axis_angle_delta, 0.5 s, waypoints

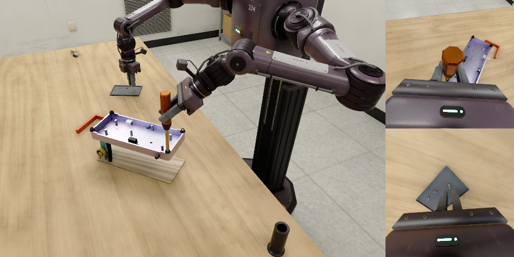R 483 -432 48, 0 0 -100, -38 92 0, 10. L 537 226 285, 73 -25 -64, -33 -94 0, 29. Base. Camera 757 924 782, -33 -73 -60, -91 41 0

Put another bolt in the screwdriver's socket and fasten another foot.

right position: 0.0 0.0 0.0
left position: 0.1 -0.1 -0.6; rotation: -0.55 0.79 -0.25 0.1; gripper: 2.0
base: 0.0 0.0 0.0
